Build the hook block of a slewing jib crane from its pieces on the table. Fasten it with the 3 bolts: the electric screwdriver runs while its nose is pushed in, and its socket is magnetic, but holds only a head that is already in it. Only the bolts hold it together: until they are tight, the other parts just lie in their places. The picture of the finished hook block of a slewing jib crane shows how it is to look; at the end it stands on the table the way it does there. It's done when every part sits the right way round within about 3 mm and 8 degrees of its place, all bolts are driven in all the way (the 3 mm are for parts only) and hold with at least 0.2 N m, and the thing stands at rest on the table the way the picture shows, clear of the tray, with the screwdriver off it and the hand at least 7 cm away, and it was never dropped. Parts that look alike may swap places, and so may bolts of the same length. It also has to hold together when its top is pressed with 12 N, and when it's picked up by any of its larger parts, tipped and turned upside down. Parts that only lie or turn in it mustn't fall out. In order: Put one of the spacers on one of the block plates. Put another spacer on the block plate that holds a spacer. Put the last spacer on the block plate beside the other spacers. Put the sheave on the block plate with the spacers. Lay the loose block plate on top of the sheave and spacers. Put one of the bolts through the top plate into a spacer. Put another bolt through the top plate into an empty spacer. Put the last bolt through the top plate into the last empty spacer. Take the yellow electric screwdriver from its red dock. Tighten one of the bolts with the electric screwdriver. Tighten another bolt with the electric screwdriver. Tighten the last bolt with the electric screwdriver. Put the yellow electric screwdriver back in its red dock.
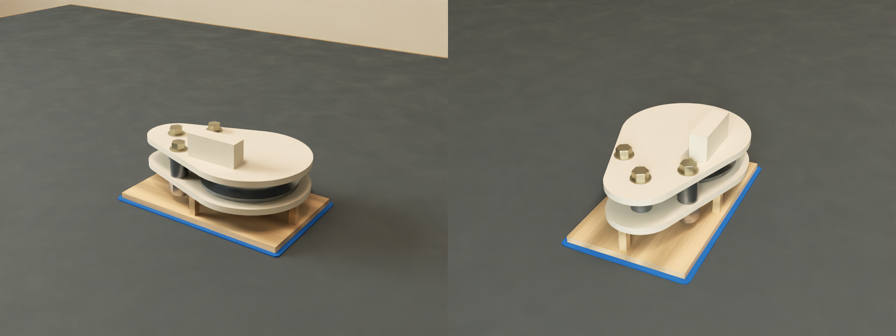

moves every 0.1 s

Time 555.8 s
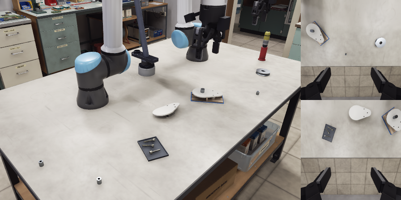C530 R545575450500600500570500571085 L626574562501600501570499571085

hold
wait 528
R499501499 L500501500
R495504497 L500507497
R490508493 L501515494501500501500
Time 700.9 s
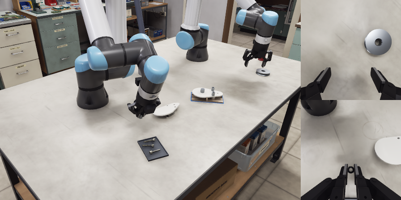C530 R492642469480587545593502537014 L646641593500598521600501493085

R543499527501508499500 L535502526496513499500
R545499528500508499500 L534503527497511500500
R544499527500508498500 L529505523498508500500
R545499529501508498500 L523509519498504499500
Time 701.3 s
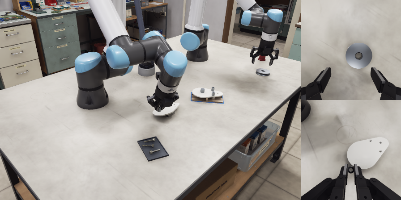C530 R511641481486587547596501527014 L660643604503599515597501476085

R545498529501508499500 L516512513499502499500
R543498528500508499500 L507513506
R543498528500508499500 L502511501
R544498529501508499500
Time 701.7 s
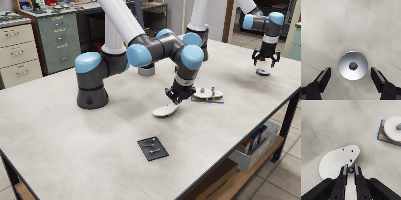C530 R530640494491587548599501515014 L664648607503599514597500475085

R543498528501508498500 L500501500
R545498528500508498500
R544498527500508499500
R544498529500508499500
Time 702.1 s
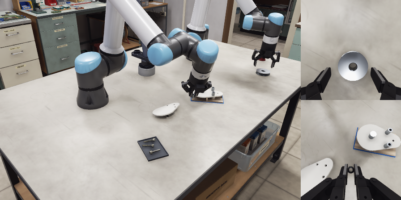C530 R549639507497587549600501504014 L664648607504599514597500475085

R543498529501507499500
R544498529501506499500
R543499528500506499500
R540499527
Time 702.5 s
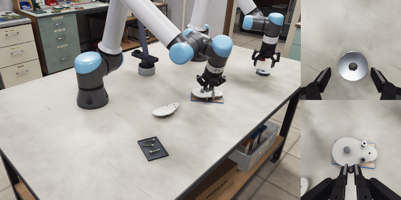C530 R568638520501587549600501495014 L664648607504599514597500475085

R535502524500503498500
R528507519
R519510512
R511512506
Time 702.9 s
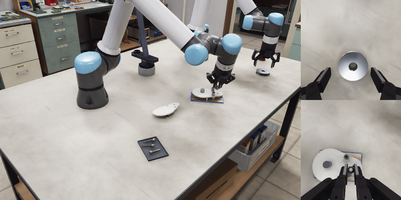C530 R580641529503587549600500493014 L664648607504599514597500475085

R504511502
hold
hold
hold
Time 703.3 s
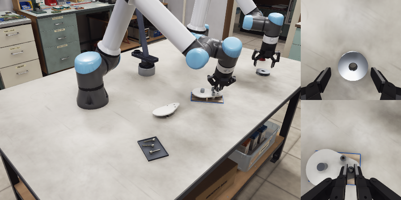C530 R581643529504587549600500493014 L664648607504599514597500475085

hold
R501500500
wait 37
R499501500501500500500
R499503500501500499500
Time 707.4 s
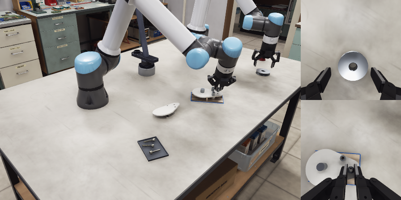C530 R581644529504587550600500493014 L664648607504599514597500475085

R500504500
R501505500
R500505500
R500504500
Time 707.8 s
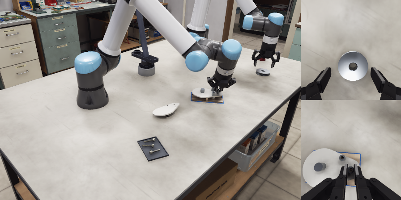C530 R581646529505586550600499493014 L664648607504599514597500475085

R500502500
R500502500
hold
R500501500
R500500500
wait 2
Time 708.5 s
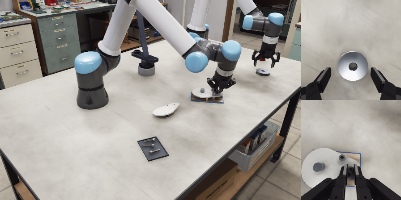C530 R581646529505587550600499493014 L664648607504599514597500475085

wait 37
R500500500500500500514
R500500500500500500508
hold
hold
hold
hold
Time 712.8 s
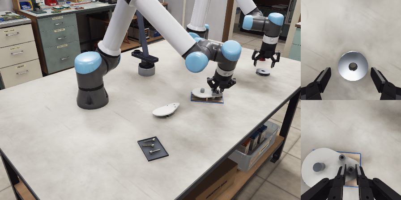C530 R581646529505587550600499493022 L664648607504599514597500475085

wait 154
L502505500
L505511500
L505514501
L502512501
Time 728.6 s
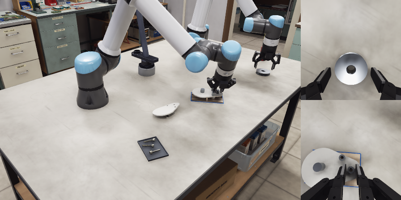C530 R581646529505587550600499493022 L666652608504599514597500475085

L500512500
L500511500
L499510501
L500507500
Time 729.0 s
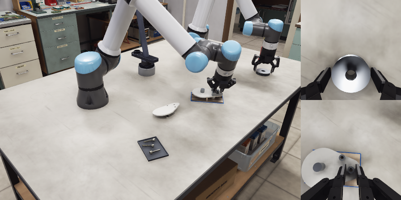C530 R581646529505587550600499493022 L666657608504599514597500475085

L500504500
hold
hold
hold
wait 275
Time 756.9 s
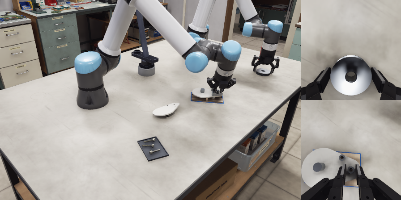C530 R581646529505587550600499493022 L666658608504599514597500475085

L500500500500500500475
hold
hold
hold
hold
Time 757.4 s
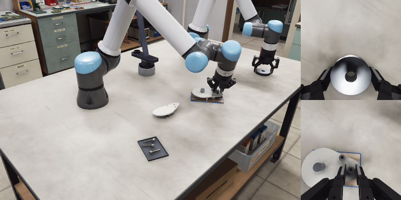C530 R581646529505587550600499493022 L666657608504599514597500475078

R499495499 L499496500
R498488498 L497489499
R493484493500501501500 L491482494
R486484486501503502500 L481478486500501500500
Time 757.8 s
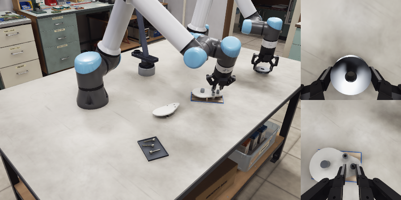C530 R579641527505587550600500491022 L663653606504599514597500475078

R481486481501506503500 L473482480501504500500
R478488479502509504505 L467487475501506499500
R477492480502510506500 L464492473500508499500
R478492480502511507500 L461493472500510499500
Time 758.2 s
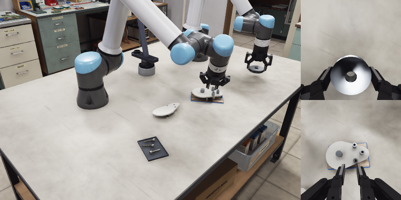C530 R569636518506585552597507478027 L648648595507599515594498465078

R477494481502512508500 L461493472501511499500
R477496481502511509500 L462494472501511499500
R478497480501511510500 L462494472501511499500
R478496480501511511505 L461494472501511499500
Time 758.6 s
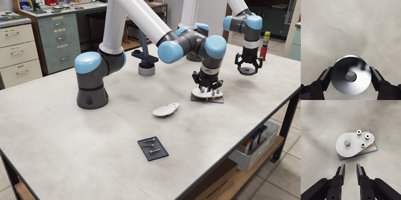C530 R559634509504585553590520461027 L631646583512598516586497449078

R478495481502510511500 L461494472501511499500
R478494480502509512500 L460493472501511499500
R478494480501509512500 L460493472501511499500
R477495480501509513505 L460494471501511500500
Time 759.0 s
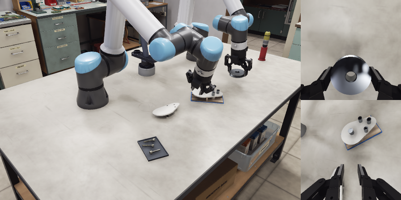C530 R549632501498584554578535449037 L614643570518597515576496435078

R477495481501508513500 L461494471501511500500
R477494480502508514504 L461493471501511499500
R478493480502508515500 L462493472501511499500
R478494480502507515500 L463495472501511500500
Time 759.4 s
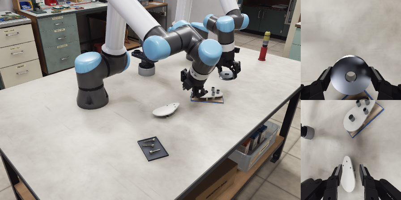C530 R539629492488581558562551441040 L597641558522597514564497423078

R478494480502506515500 L463495472502511500500
R478495479502505516500 L462493471502511499500
R479496480502505516500 L463493472501510499500
R478497480502505516500 L462494472502510500500
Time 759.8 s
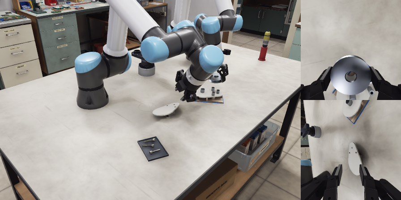C530 R529627483476575562543565437040 L580639545526596514551498414078

R478496481502503514500 L465496474502509500500
R479495481502502511500 L467498475501507500500
R482496484501501507500 L471501479500504500500
R487498487501500503500 L478505486
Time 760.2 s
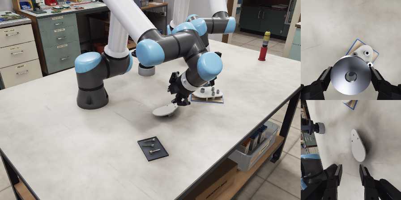C530 R520625476468570564531571437040 L567639535528595513543500410078

R492498492 L486508491
L494510496
R500500500 L499506499
L500502500
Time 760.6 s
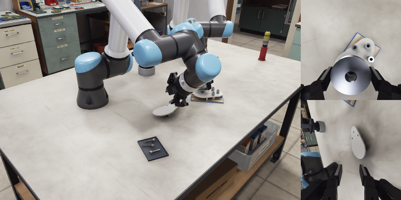C530 R519625474468570564531572438040 L564643534527595513543500410078

L500499500500501500500
hold
R500500500
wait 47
L499500500
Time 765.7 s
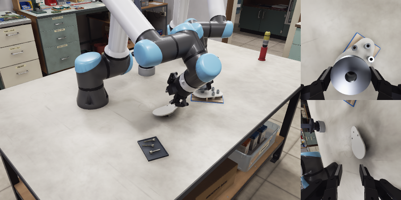C530 R519625474468570564531572438040 L564643534527595513543500410078

L498503499
L498505498
L498504498
L499502499
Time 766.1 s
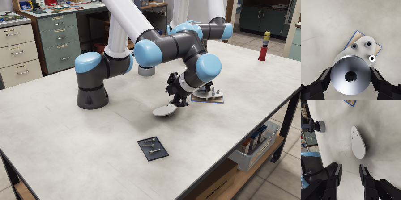C530 R519625474468570564531572438040 L563645533527595513543500410078

L500502500
L500502501
L500502501
L501502501
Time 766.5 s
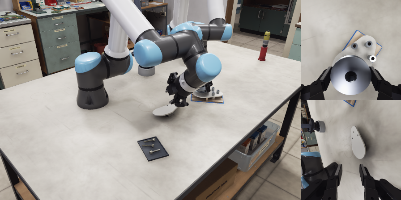C530 R519625474468570564531572438040 L563646533528595512543499410078

hold
L502502502
hold
L501502501500500501500
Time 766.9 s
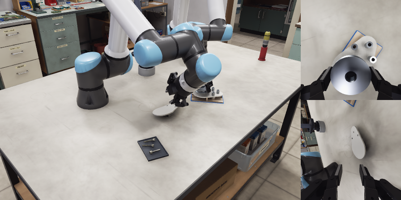C530 R519625474468570564531572438040 L564646533527595512543499409078

L501500501499500503500
L501501501498500505500
L501501501498500506500
L500501501498500506500
